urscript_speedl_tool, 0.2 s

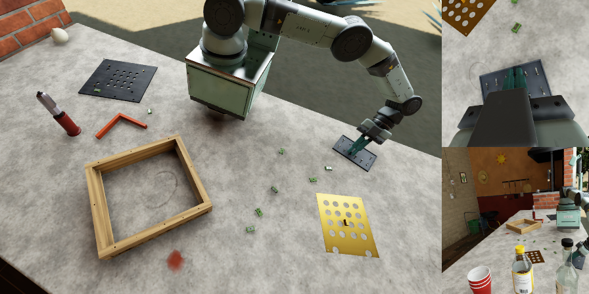R 551 623 406, -50 74 -44, -65 1 76, 6. Camera 644, 5 84 54, 100 -6 0

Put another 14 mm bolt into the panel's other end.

speedl(in_tool([0.007, 0.000, -0.004, 0.00, 0.00, 0.00]), a=5)
rq_move(255)
